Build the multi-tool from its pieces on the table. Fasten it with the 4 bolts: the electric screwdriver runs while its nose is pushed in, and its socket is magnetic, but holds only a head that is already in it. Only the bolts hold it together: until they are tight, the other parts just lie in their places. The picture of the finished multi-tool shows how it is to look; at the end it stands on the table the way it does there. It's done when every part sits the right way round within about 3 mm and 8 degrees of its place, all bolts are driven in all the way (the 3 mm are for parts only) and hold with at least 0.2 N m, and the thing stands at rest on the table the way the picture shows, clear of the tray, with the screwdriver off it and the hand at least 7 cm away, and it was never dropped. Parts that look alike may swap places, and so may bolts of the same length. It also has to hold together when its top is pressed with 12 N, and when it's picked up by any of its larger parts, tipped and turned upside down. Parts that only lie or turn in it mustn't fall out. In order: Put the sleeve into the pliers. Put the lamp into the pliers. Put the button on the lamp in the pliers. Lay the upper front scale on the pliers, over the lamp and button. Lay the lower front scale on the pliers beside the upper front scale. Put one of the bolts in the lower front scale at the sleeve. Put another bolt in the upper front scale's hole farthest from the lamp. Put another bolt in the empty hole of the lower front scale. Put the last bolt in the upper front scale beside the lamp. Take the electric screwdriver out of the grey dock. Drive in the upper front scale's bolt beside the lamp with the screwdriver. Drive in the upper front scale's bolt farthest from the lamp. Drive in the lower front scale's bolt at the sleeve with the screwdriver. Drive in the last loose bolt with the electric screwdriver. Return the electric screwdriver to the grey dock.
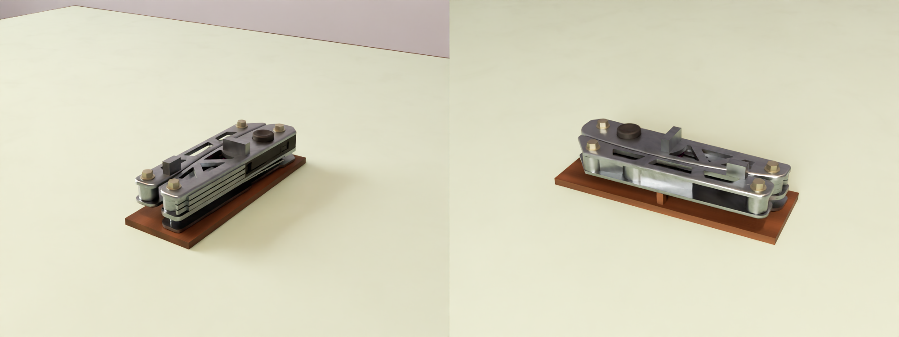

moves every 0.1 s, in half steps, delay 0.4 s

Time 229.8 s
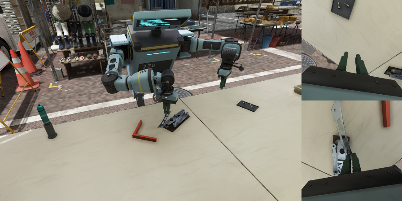C531 R522644453500600501411500545006e447600464 L613632503500600500437500422024e643583573

R533504513498514499500
R517504508498508499500
hold
R500500500
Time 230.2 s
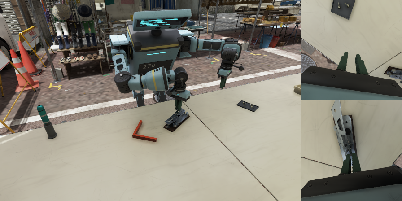C531 R537644460500600500422500563006e461601467 L613632503500600500437500422024e643583573

hold
hold
hold
hold
hold
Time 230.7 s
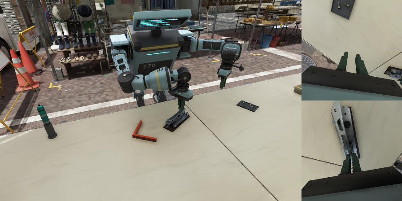C531 R539645460501600500425501566006e463602467 L613632503500600500437500422024e643583573

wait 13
R506502499
R510504500
R510504500e512492502
R511504499
R511504499
R510504500
R510504500
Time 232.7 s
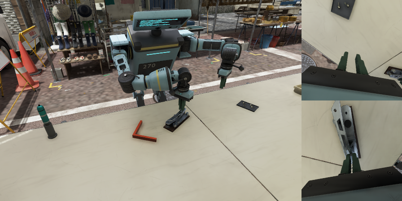C531 R541646461500600500425500566006e465601468 L613632503500600500437500422024e643583573

R511504499
R510506500
R510506500
R507508501
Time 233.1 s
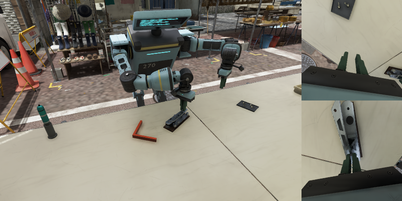C531 R543646460501600500425501566006e467601469 L613632503500600500437500422024e643582573

R506510499
R503510500
R500510500
R499510502
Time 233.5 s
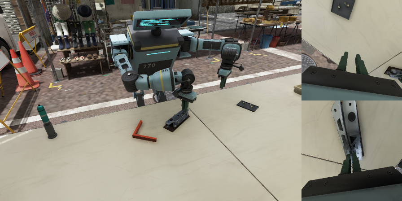C531 R545648460500600500425500566006e469601469 L613632503500600500437500422024e643582573

R497508500
R497506500
R499504502
R499504502
